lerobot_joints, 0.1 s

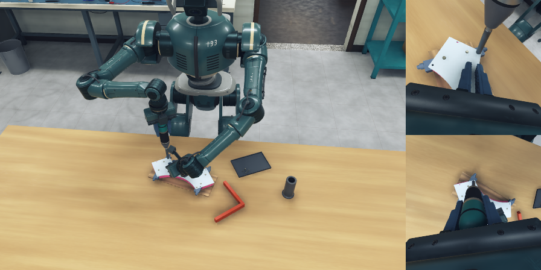R joints 80 35 -75 116 -94 102 -130, 384 -108 197, -1 0 -100, -48 88 0, 36. L joints 75 3 -108 50 -37 73 -107, 424 -79 48, -56 -53 -64, -69 73 0, 9. Torso joints 373. Base. Camera 1281 193 1123, -69 -11 -72, -12 99 -4
{"right_j1.pos": 79.6, "right_j2.pos": 35.4, "right_j3.pos": -75.1, "right_j4.pos": 115.9, "right_j5.pos": -93.7, "right_j6.pos": 101.7, "right_j7.pos": -129.6, "right_grip.pos": 33, "left_j1.pos": 74.7, "left_j2.pos": 3.2, "left_j3.pos": -107.5, "left_j4.pos": 50.3, "left_j5.pos": -36.7, "left_j6.pos": 72.9, "left_j7.pos": -107.2, "left_grip.pos": 8, "t1.pos": 373.1, "forward.pos": 0.0, "left.pos": 0.0, "turn_left.pos": 0.0}

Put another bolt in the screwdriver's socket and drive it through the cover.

{"right_j1.pos": 79.4, "right_j2.pos": 35.3, "right_j3.pos": -75.4, "right_j4.pos": 115.7, "right_j5.pos": -93.8, "right_j6.pos": 101.6, "right_j7.pos": -129.6, "right_grip.pos": 24, "left_j1.pos": 74.4, "left_j2.pos": 3.1, "left_j3.pos": -107.8, "left_j4.pos": 50.0, "left_j5.pos": -37.0, "left_j6.pos": 72.7, "left_j7.pos": -107.3, "left_grip.pos": 9, "t1.pos": 372.7, "forward.pos": 0.0, "left.pos": 0.2, "turn_left.pos": 0.0}
